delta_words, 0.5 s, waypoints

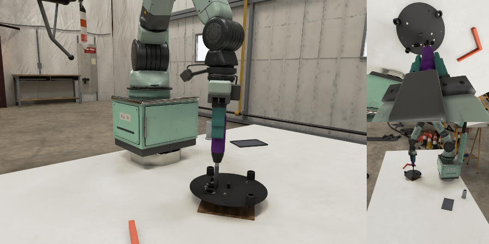R 88 142 630, -1 100 0, -21 0 -98, 33. Camera 1091, 0 19 98, 100 -2 0

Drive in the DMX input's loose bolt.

R down 3 tipright 1 close 33
